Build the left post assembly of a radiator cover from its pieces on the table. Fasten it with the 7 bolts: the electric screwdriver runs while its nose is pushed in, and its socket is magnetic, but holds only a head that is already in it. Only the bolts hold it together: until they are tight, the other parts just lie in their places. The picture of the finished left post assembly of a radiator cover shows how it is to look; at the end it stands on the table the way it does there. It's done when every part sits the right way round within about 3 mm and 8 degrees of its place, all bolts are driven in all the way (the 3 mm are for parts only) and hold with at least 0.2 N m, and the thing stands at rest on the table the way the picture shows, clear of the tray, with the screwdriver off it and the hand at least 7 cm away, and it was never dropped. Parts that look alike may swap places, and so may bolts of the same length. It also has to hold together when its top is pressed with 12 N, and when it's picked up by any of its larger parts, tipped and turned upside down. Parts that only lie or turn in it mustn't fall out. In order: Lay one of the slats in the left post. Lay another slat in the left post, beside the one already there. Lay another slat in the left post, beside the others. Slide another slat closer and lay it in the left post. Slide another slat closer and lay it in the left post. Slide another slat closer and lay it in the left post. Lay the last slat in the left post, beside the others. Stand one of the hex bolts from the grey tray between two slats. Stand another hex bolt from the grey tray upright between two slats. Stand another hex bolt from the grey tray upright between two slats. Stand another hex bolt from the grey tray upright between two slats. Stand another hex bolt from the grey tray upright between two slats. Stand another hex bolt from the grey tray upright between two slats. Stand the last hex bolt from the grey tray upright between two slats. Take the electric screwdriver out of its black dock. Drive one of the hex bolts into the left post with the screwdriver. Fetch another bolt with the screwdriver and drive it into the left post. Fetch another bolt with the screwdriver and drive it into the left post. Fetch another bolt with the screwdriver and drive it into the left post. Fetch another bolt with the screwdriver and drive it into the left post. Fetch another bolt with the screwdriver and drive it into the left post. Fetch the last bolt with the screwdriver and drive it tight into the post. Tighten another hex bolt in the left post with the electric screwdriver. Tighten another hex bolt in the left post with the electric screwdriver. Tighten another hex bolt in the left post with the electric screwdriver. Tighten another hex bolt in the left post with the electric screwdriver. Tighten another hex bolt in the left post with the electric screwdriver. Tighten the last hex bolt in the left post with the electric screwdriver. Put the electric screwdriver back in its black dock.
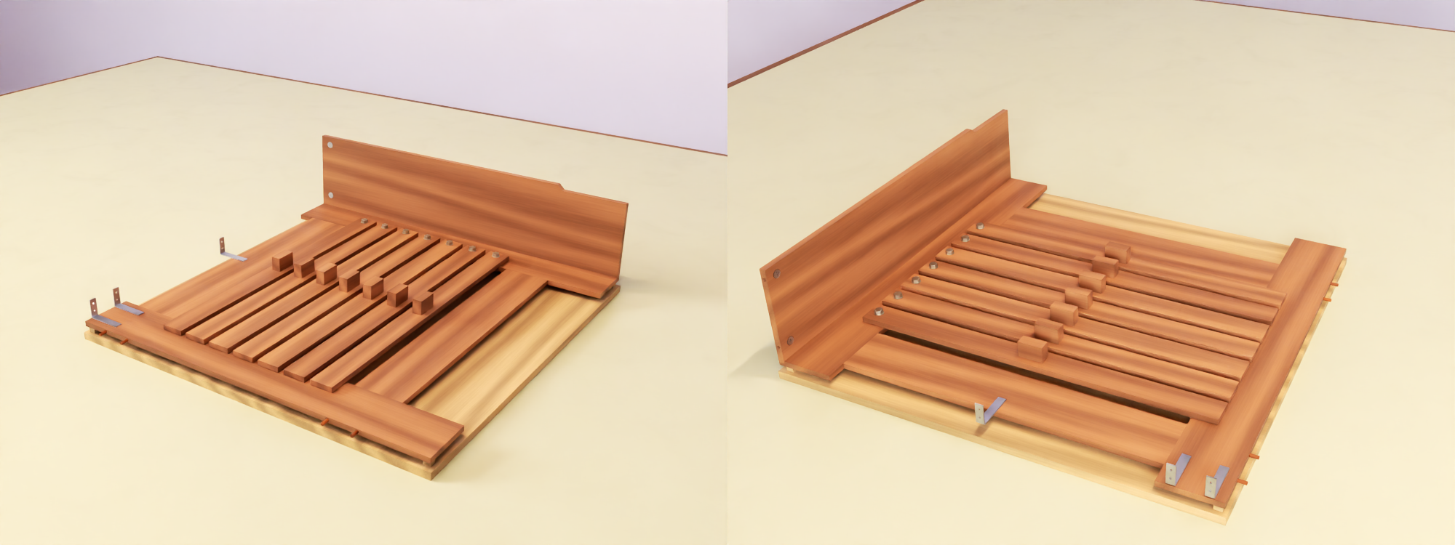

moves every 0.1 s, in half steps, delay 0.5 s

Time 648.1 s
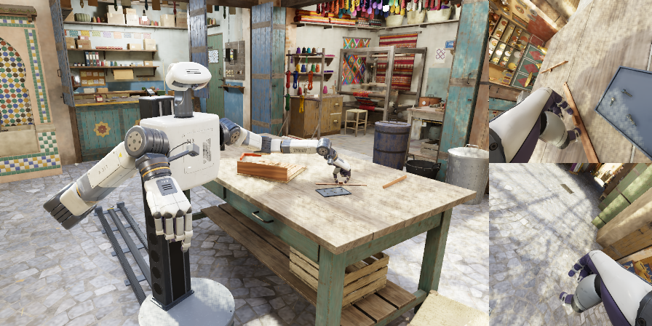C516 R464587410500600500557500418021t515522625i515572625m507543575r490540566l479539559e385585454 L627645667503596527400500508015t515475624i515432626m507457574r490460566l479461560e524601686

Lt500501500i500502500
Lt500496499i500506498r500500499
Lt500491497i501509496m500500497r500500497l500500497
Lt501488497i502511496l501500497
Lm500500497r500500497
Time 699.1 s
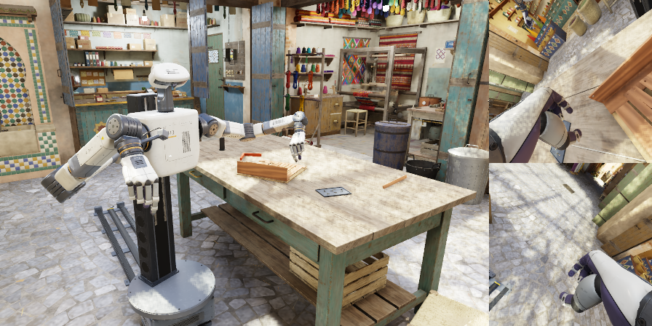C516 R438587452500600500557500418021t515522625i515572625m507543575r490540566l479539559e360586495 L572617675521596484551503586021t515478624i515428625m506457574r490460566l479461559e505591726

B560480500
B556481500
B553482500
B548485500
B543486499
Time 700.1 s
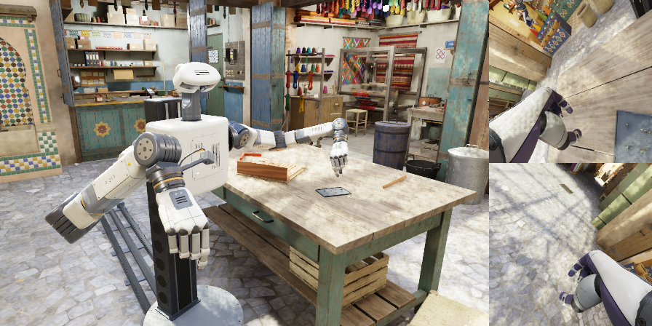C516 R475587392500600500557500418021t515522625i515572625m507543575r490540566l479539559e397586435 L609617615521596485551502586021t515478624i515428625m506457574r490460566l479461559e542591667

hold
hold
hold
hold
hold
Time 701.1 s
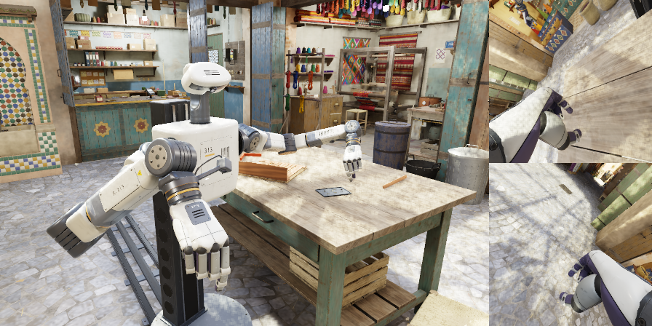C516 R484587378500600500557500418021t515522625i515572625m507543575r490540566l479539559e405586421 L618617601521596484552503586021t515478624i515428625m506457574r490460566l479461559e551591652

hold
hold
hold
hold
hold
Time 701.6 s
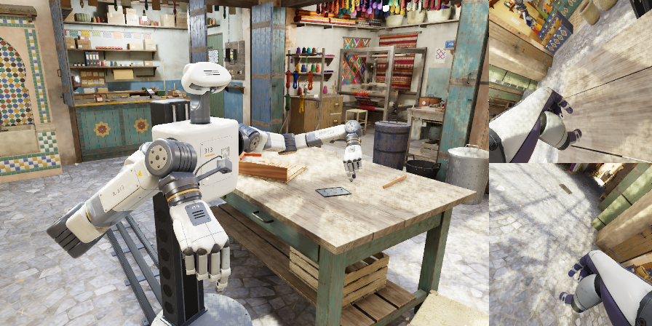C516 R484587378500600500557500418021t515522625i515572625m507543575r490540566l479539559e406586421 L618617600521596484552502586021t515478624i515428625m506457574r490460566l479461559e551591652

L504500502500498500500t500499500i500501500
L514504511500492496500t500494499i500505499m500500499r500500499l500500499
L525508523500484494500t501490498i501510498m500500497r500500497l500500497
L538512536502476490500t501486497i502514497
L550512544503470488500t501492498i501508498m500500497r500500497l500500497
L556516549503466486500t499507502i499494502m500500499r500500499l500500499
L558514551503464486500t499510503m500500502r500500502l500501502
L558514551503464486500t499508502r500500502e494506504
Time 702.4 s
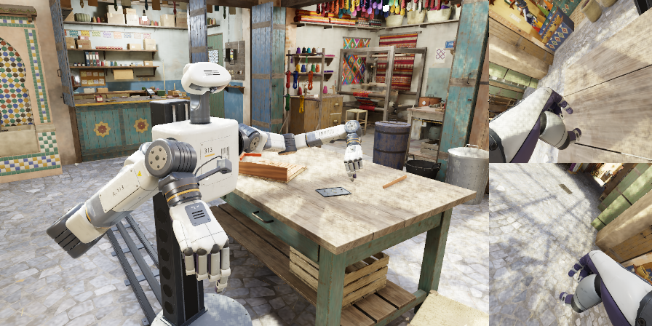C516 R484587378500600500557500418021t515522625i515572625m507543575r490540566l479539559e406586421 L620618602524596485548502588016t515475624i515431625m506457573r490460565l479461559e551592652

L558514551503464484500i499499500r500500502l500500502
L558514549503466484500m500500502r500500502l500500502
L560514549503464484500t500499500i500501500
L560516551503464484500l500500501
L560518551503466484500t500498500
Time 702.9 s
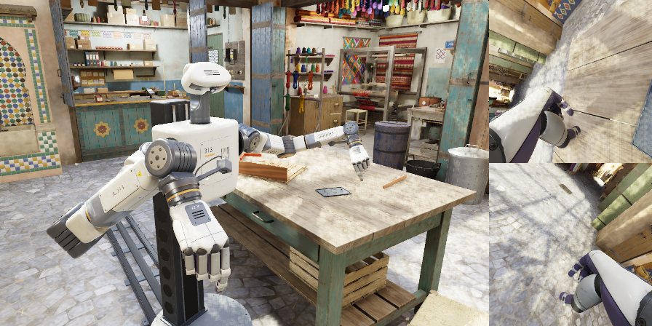C516 R484587378500600500557500418021t515522625i515572625m507543575r490540566l479539559e406586421 L634621614536593496522496598014t515474624i516432625m506457572r490460563l479461557e549595652

L558516549503466484500t500494499i500505499m500500499r500499499l500499499e502498498
L558516547505466482500t501490498i501509498m500500497r500500497l500500497
L560514547505466482500t501490498i501510498m500500497r500500497l501500497
L560516547505466482500t500504501i500497501m500499502r500500502l500500502
L560516549505466482500i499494502m500500502r500500502l500500502
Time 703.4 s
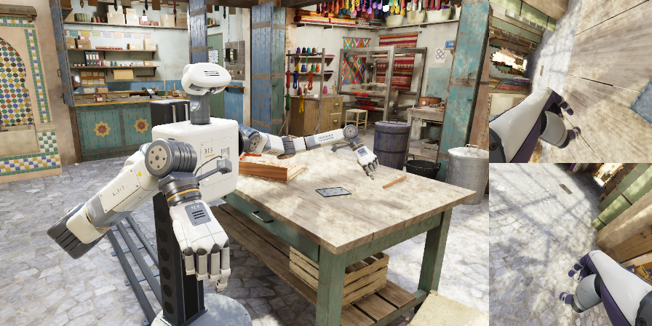C516 R484587378500600500557500418021t515522625i515572625m507543575r490540566l479539559e406586421 L649625628547588510490494599014t515474624i515432625m506457574r490460566l479461559e549596652

L562518549503466482500m500500502r500500502
L562518547503466482500m500500501r500500501l500500501
L558522545505468482500
L546532536505474486500
L533540526502480490500
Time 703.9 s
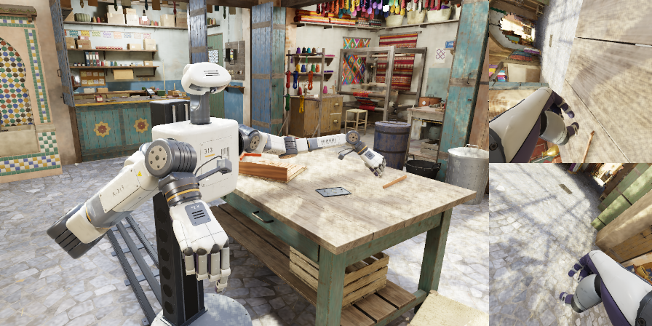C516 R484587378500600500557500418021t515522625i515572625m507543575r490540566l479539559e406586421 L665629641553580529459494591006t516468624i516438625m506457573r490460565l479461558e551595651

L515538513
L504532502
L500516500
hold
hold
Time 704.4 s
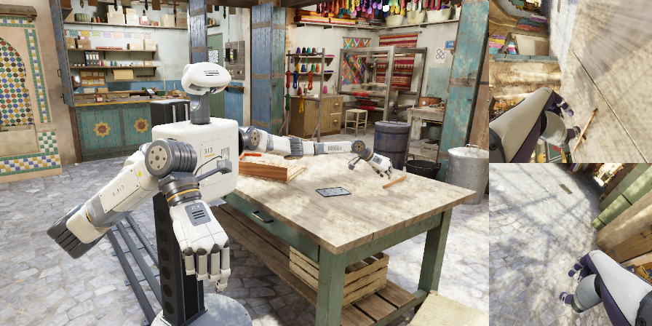C516 R484587378500600500557500418021t515522625i515572625m507543575r490540566l479539559e406586421 L678635653553572545436499577012t515473624i515434626m506457574r490460566l479461560e558596644

L500500498
hold
hold
hold
hold
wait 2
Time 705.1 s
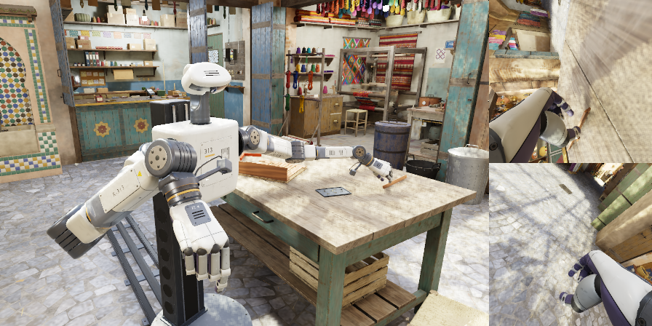C516 R484587378500600500557500418021t515522625i515572625m507543575r490540566l479539559e406586421 L680640654553571547434500575012t515473624i515434626m506457574r490460566l479461560e559599641

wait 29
L506504500
L512510499500500498500
L512520497
L504526498
L500526500
L500518500
L500510500
hold
L500502500
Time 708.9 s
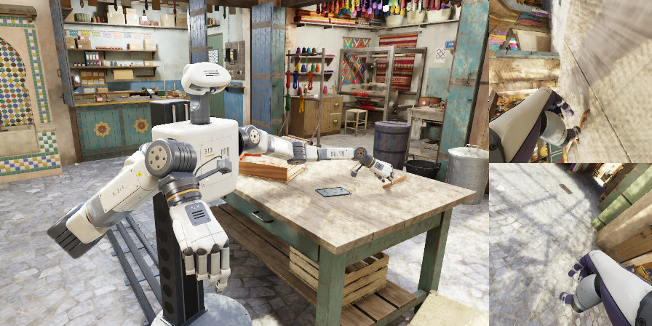C516 R484587378500600500557500418021t515522625i515572625m507543575r490540566l479539559e406586421 L681642653554570546434500576012t515473624i515434626m506457574r490460566l479461560e561600638

Lt500495500i500504500
Lt500494500i500506500
Lt500494500i501506500
Lt500495500i501506500
Lt500495500i501506500
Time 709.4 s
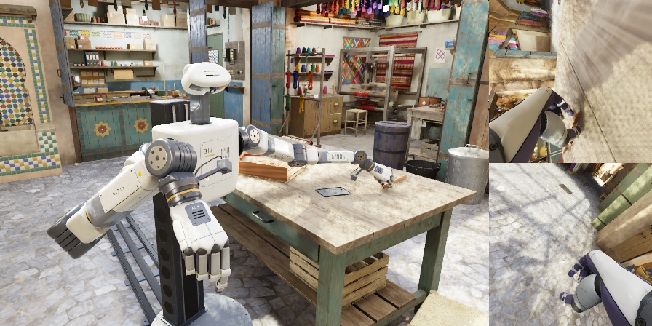C516 R484587378500600500557500418021t515522625i515572625m507543575r490540566l479539559e406586421 L681646653554570547434500576012t515473624i515434626m506457574r490460566l479461560e562602637

Lt499495500i500506500
Lt499495500i500506500
Lt500495500i501505499
Lt501497499i501505498
Lt501492497i501508497m500500498r500500498l500500498
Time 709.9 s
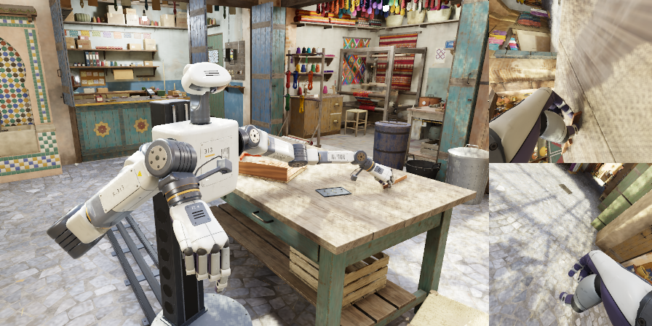C516 R484587378500600500557500418021t515522625i515572625m507543575r490540566l479539559e406586421 L681646653554570547434500576002t515466625i516441626m506457574r490460566l479461560e562602637

Lt501489496i501507497m500500497r500500497
Lt501488496m500500497r500500497l501500497
Lt501489496i501505498m500500497r500500497
Lm500500497r500500497l501499497
Lm500500497r500500497
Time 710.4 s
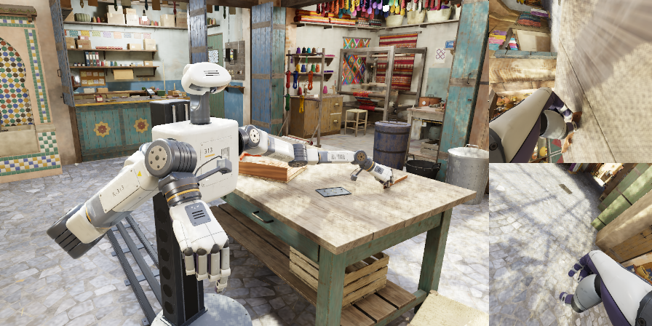C516 R484587378500600500557500418021t515522625i515572625m507543575r490540566l479539559e406586421 L681646653554570547434500576000t515463626i517448626m506457574r490460566l479461560e562602637

Lm500500497r500500497l500500498
Lm500500497r500499497l500500498
Lm500500497l500500498
Lm500500497r500499498l500499498
Lr500499498
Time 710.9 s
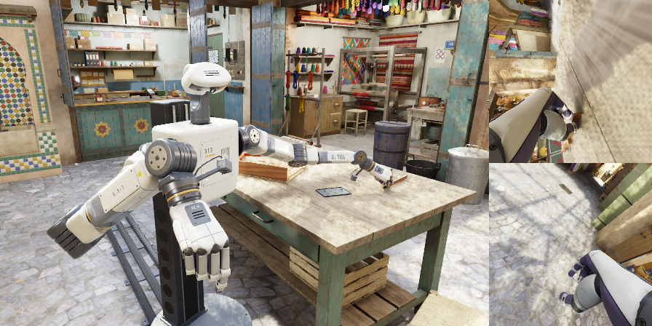C516 R484587378500600500557500418021t515522625i515572625m507543575r490540566l479539559e406586421 L681646653554570547434500575000t515464625i517449625m506456570r490460562l480461556e562602637

Lm500499498l500499499
Lt502489497r500499499
Lm500499499r500499499l500499499
Li501504498
L498500500
L486498489500504500500
L475496475500510500500
L464496462500516500500i500504498
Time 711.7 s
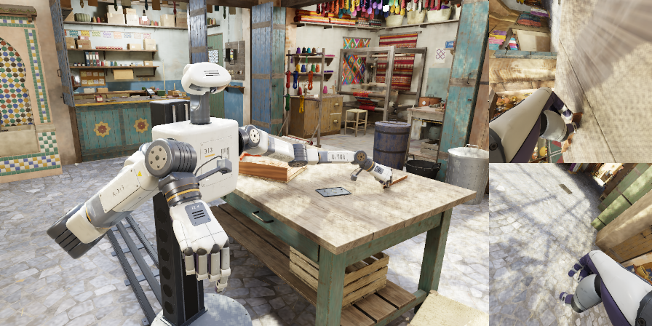C516 R484587378500600500557500418021t515522625i515572625m507543575r490540566l479539559e406586421 L681646653554570547434500576000t515464625i517449625m506456563r490458557l479459552e562602637

L458496456500518500500i500504498e456494546
L450498450500520502500
L447500441500522502500
L447502439500524500500
L447502441500524500500
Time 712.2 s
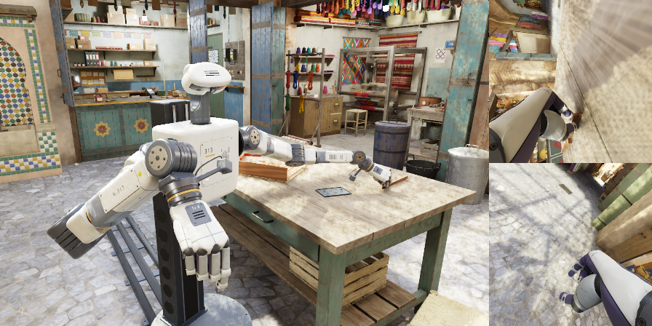C516 R484587378500600500557500418021t515522625i515572625m507543575r490540566l479539559e406586421 L679646651555570545437500577000t515464625i517449625m506455563r490457556l479458551e558602640

L445502443498524500500
L445500443498524500500
L447500441500522500500
L447500441500524500500
L449500443500524502500
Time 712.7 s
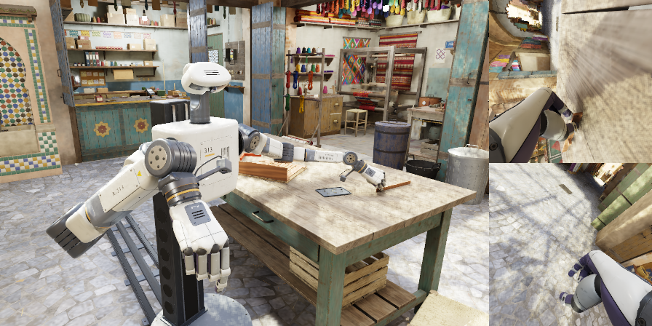C516 R484587378500600500557500418021t515522625i515572625m507543575r490540566l479539559e405586421 L667646637562570535452499588000t515464625i517449625m506455563r490457556l479458551e547602651

L449498443500522502500
L456500450500518500500t502488496e480504509
L464504460498516500500
L473504469498514500500
L481502477500510500500
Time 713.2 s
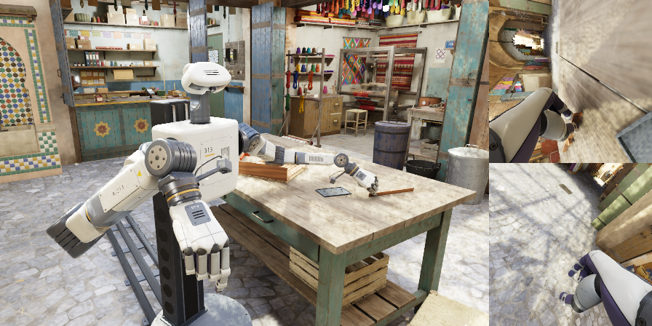C516 R484587378500600500557500418021t515522625i515572625m507543575r490540566l479539559e405586421 L653646621568570521471499596000t515464625i517449625m506455563r490457556l479458551e536607655

L489502487
L494502496500502502500
hold
hold
hold
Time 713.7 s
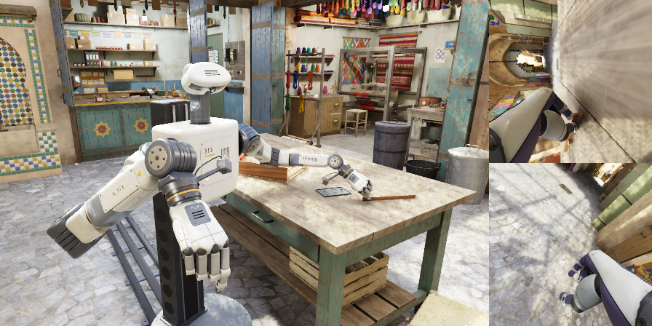C516 R484587378500600500557500418021t515522625i515572625m507543575r490540566l479539559e406586421 L642646609571570510487500599000t515463625i517449625m506455563r490457556l479458551e531609656

hold
L502500500t501493498i500502499
Lt500499500i500501500
L502502500t500502500i500498501
Lt500503500i499496501
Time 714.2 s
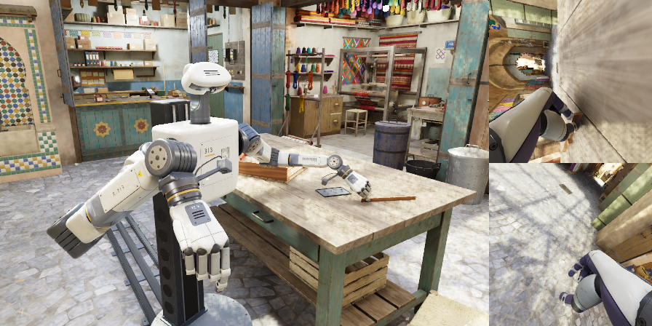C516 R484587378500600500557500418021t515522625i515572625m507543575r490540566l479539559e406586421 L641646608570571508489499599000t515463625i517449625m506455563r490457556l479458551e531610656

L500498500t501507499i499491501m500500502r500501501l500501501
L500494500t500514499i498486499m500501506r500503503l501503503
L500488500t500509500i499485500m500502507r500502506l500502505
L500480500t500501500i499489499m500502505
L500476500i500496499m500501504r500500503
L502474500t500497500r500500502l500500502
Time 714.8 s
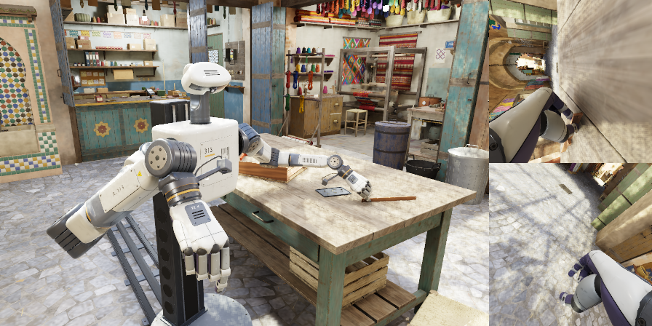C516 R484587378500600500557500418021t515522625i515572625m507543575r490540566l479539559e406586421 L641646608570571508489499599000t515467625i516447626m506455563r490458556l479458551e531610656

L502478500m500500502r500500504l500500504
Li500501500m500500502
Lm500499502
hold
hold
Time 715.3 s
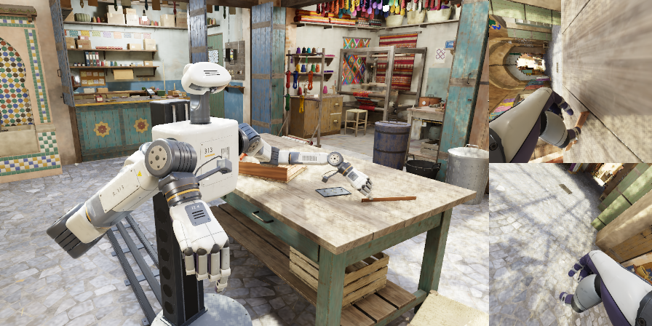C516 R484587378500600500557500418021t515522625i515572625m507543575r490540566l479539559e406586421 L641642608570571508489499599013t516474624i515433625m507458571r490460562l478461556e531608657

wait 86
L500496500
L498482500
L498462500
L500440500
L500428500
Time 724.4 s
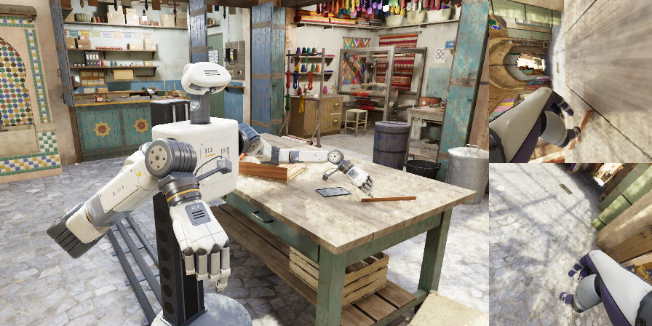C516 R484587378500600500557500418021t515522625i515572625m507543575r490540566l479539559e406586421 L641640608570571508489499599013t515473625i515434625m507457574r490460566l478461560e532608657

L500428500e512474507
L502436502
L502452500
L500466500
L500484500
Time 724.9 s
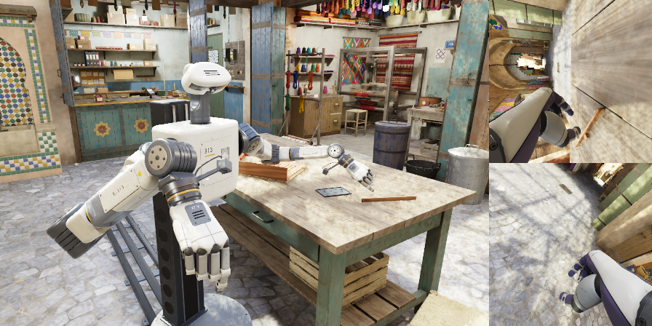C516 R484587378500600500557500418021t515522625i515572625m507543575r490540566l479539559e406586421 L641631608570571508489499599013t515473625i515434625m507457574r490460566l478461560e532606658

hold
L500500500
hold
hold
hold
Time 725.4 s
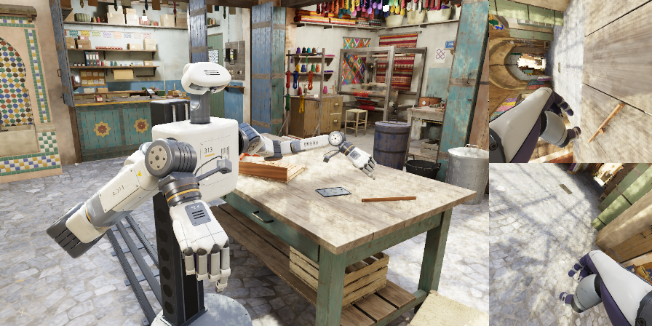C516 R484587378500600500557500418021t515522625i515572625m507543575r490540566l479539559e405586421 L641617608570571508489499599013t515473625i515434625m507457574r490460566l478461560e535601659

B502500500
B510497500
B524492500
B538487500
B548484499
B551484499
B547485500
B537488500
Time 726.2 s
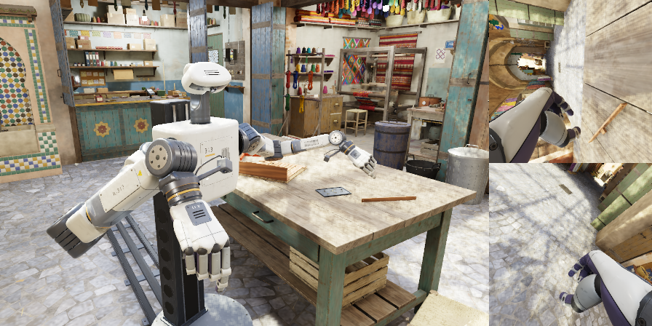C516 R484586377500600500557499418021t515522625i515572625m507543575r490540566l479539559e406586420 L642617607570571508489500599013t515473625i515434625m507457574r490460566l478461560e536601657

B522493500
hold
hold
hold
hold
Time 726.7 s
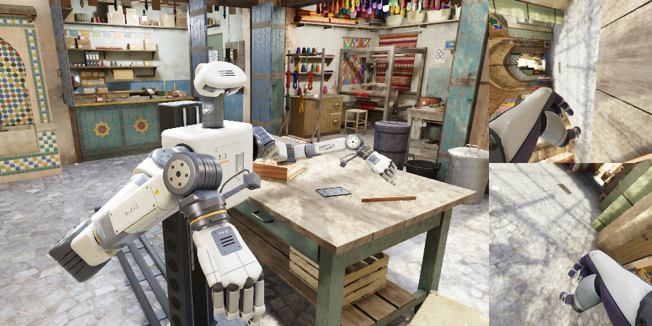C516 R498587355500600500557500418021t515522625i515572625m507543575r490540566l479539559e419586398 L656617585570571508489499599013t515473625i515434625m507457574r490460566l478461560e549601636

hold
hold
hold
hold
hold
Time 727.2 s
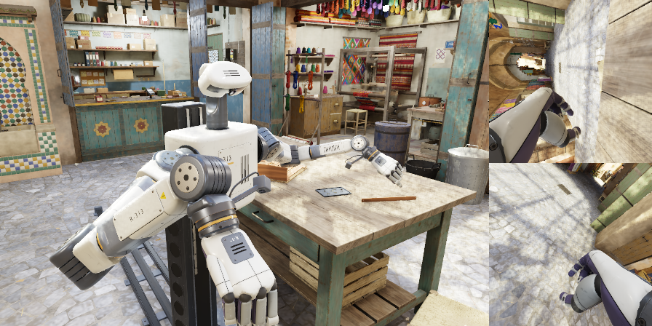C516 R501586351500600500557500418021t515522625i515572625m507543575r490540566l479539559e423586394 L658617581570571508489500599013t515473625i515434625m507457574r490460566l478461560e552601631

hold
hold
hold
hold
hold
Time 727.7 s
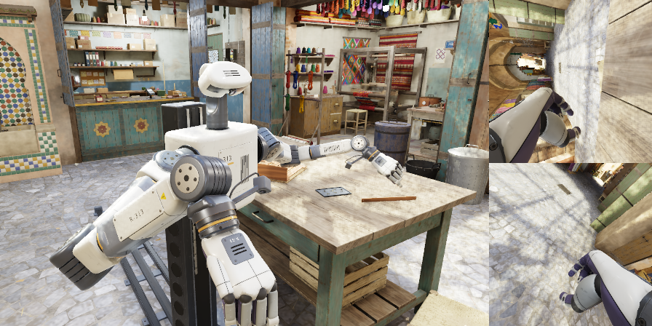C516 R501587350500600500557500418021t515522625i515572625m507543575r490540566l479539559e423586394 L658617580570571508489499599013t515473625i515434625m507457574r490460566l478461560e552601631

hold
L502502504498496502500
L504502508496490504500i500499500
L503506514492482508500
L505506518490476510500t500501500i500498500
L507508522487472511500
L507508524485470511500t500502500
L507508524485470511500
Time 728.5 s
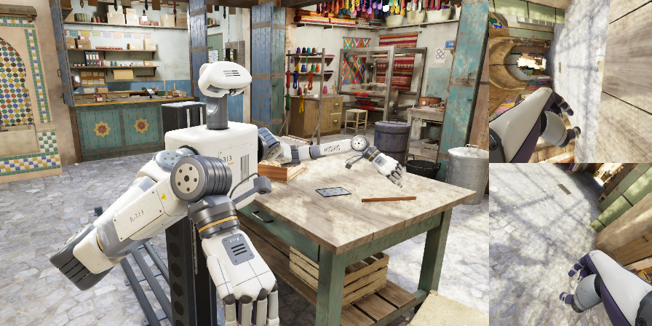C516 R501587350500600500557500418021t515522625i515572625m507543575r490540566l479539559e423586394 L658617580570571508488500599013t515473625i515434625m507457574r490460566l478461560e552601631

L509508526485468513500i500499500
L509508526487468513500t500501500
L509510526487468513500t500501500i500499500
L507510526485468511500
L509510526485468511500t500501500i500499500
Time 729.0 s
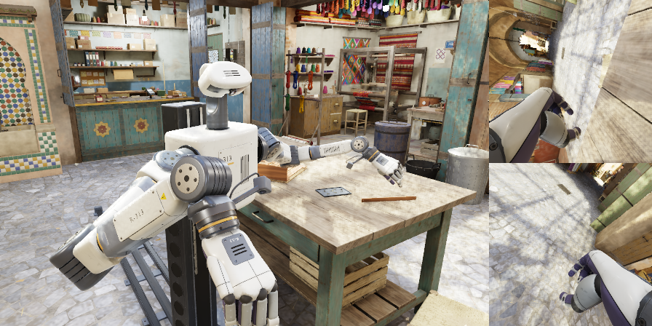C516 R501587350500600500557500418021t515522625i515572625m507543575r490540566l479539559e423586394 L660619585561578515467508594015t515474625i515432625m507457574r490460566l478461560e552602631

L509510526487468511500e504492500
L509510526487468513500t500501500i499499500
L507510526485468513500
L509508528485468511500t500501500i500499500
L509510528487468511500i500499500
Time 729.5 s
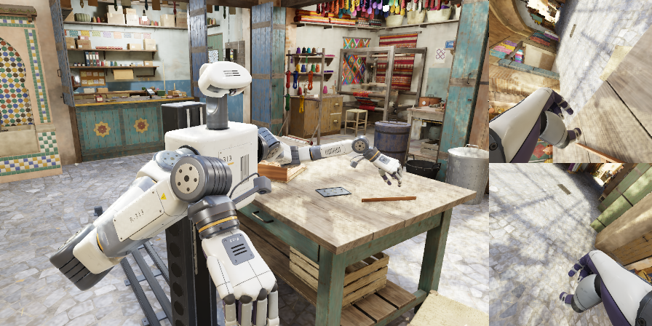C516 R501587350500600500557500418021t515522625i515572625m507543575r490540566l479539559e423586394 L661622592546586520441514579017t515476625i516431625m507457574r490460566l478461560e552602631

L509510528487470511500t500501500i500499500
L509508528485468511500t500501500
L509508528485468511500
L509510528487468511500
L509510528487468511500
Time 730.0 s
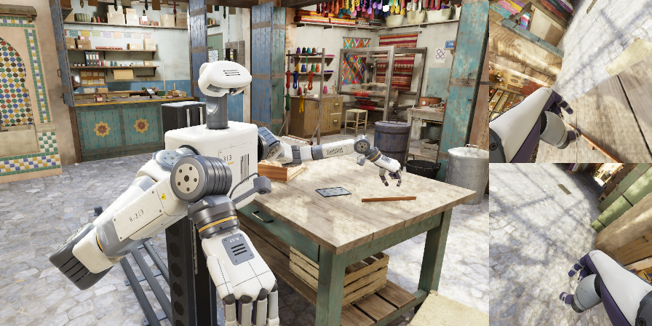C516 R501587350500600500557500418021t515522625i515572625m507543575r490540566l479539559e422585394 L663625600531593519419515557019t515477625i515430625m507457574r490460566l478461560e554601630

L507510528487468511500
L509512528487466511500e512486501
L509516528487468511500
L507520528488470509500
L507524524490474508500
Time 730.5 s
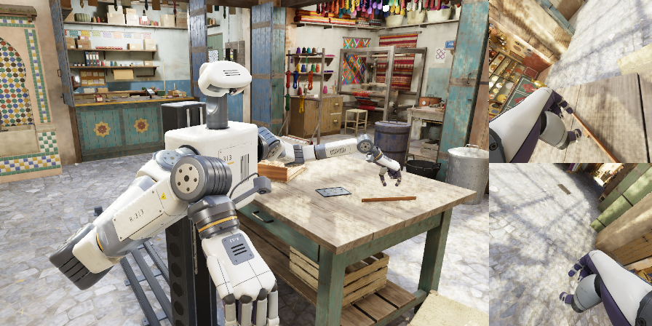C516 R501587350500600500557500418021t515522625i515572625m507543575r490540566l479539559e422585394 L664628607516598513405511530020t515478625i515429625m507457574r490460566l478461560e557600629

L505532520492478508500
L502534510
L500530502
L500518500500500500500
hold
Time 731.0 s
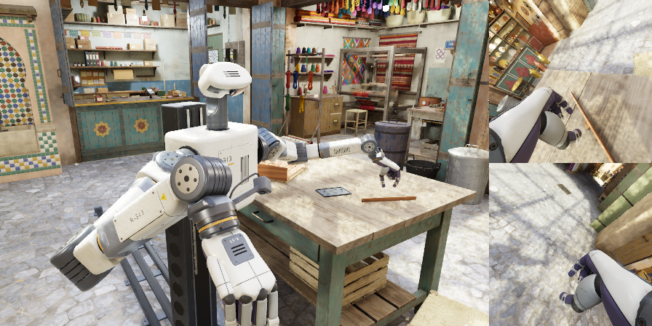C516 R501587350500600500557500418021t515522625i515572625m507543575r490540566l479539559e423586393 L666631614503600504400503501020t515478625i515429625m507457574r490460566l478461560e560597628

hold
hold
hold
hold
hold
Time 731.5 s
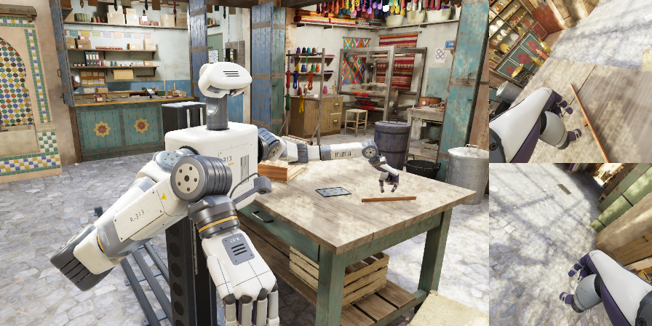C516 R501587350500600500557500418021t515522625i515572625m507543575r490540566l479539559e423586393 L666639616500600501400500491020t515478625i515429625m507457574r490460566l478461560e561598628

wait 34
L500502498
L500504496
L500510496500498500500
L498520498
L498526500
L500524502
L500518500
L500510500
L500504498
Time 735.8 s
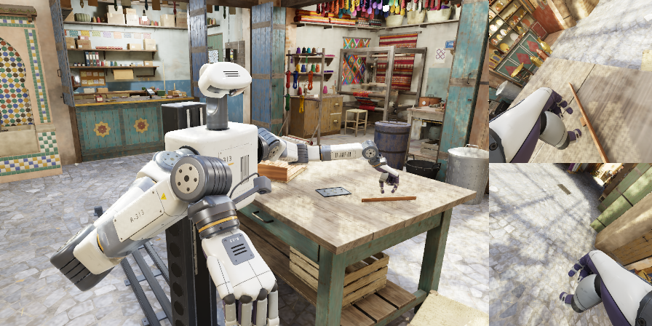C516 R501587350500600500557500418021t515522625i515572625m507543575r490540566l479539559e423586393 L666639616500600501400500491020t515478625i515429625m507457574r490460566l478461560e561598627

L502500496
L502500490
L503500482
L501500472
L502500468
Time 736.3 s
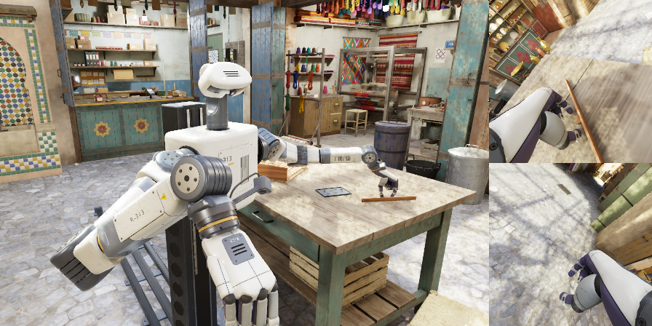C516 R501587350500600500557500418021t515522625i515572625m507543575r490540566l479539559e423586393 L666645616499600500400499490020t515478625i515429625m507457574r490460566l478461560e560600627

L503498470e506490498
hold
L500500496
hold
L500500500
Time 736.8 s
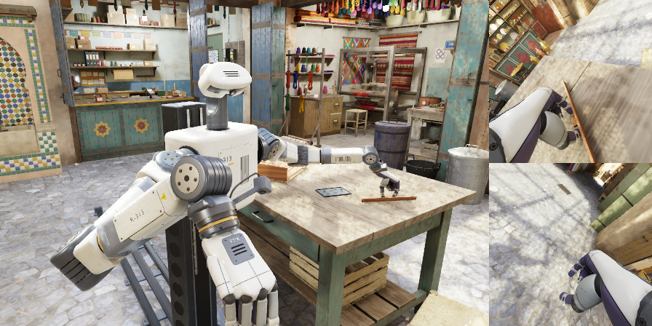C516 R501587350500600500557500418021t515522625i515572625m507543575r490540566l479539559e423586393 L667645612500600501400500490020t515478625i515429625m507457574r490460566l478461560e561600627

hold
hold
hold
hold
hold
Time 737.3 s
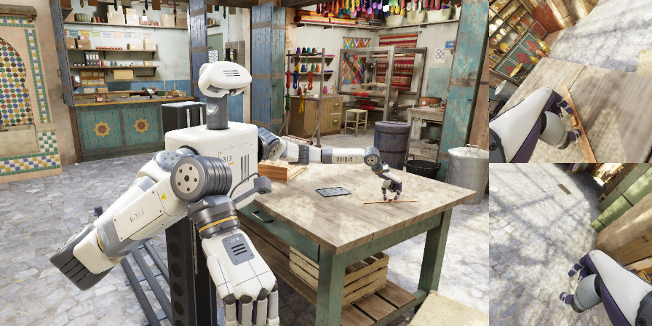C516 R501587350500600500557500418021t515522625i515572625m507543575r490540566l479539559e423586394 L667645608500600500400500490020t515478624i515429625m507457574r490460566l478461560e562598626

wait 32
L500500500500502498500
L500502502
L500504502
L500506500
hold
L500504500
hold
hold
hold
